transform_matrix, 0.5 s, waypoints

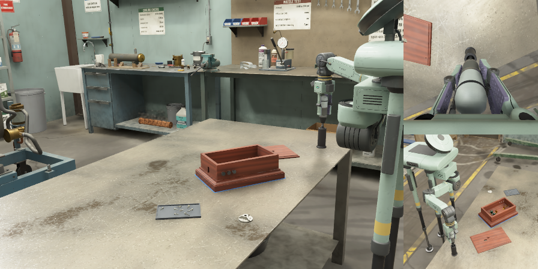R 509 -538 944, 0 0 -100, -48 -88 0, 35. Base. Camera -55 1309 1359, 55 -79 -27, -82 -57 -3
matrix: 0.876 -0.482 -0.003 0.509 -0.482 -0.876 -0.002 -0.538 -0.002 0.003 -1.000 0.944; gripper: 0.035
base: 0.000 0.000 0.000

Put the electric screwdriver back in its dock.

matrix: 0.879 -0.477 -0.001 0.509 -0.477 -0.879 -0.001 -0.537 0.000 0.001 -1.000 0.911; gripper: 0.000
